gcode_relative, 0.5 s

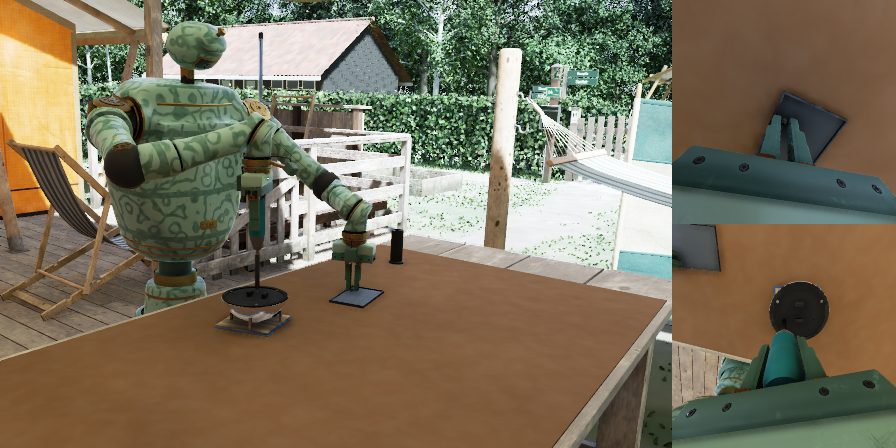R 461 -120 227, 1 1 -100, 51 -86 -1, 37. L 514 190 18, 0 0 -100, 91 41 0, 11. Base. Camera 1463 -1126 522, -60 78 -20, 79 61 3

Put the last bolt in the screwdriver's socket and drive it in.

T1 G91 G1 X0.3 Y0.3 Z-6.1 A-0.4 B0.1 C0.0 S27.3
T2 G91 G1 X0.5 Y-0.2 Z0.2 A0.1 B-0.4 C-0.1 S3.6
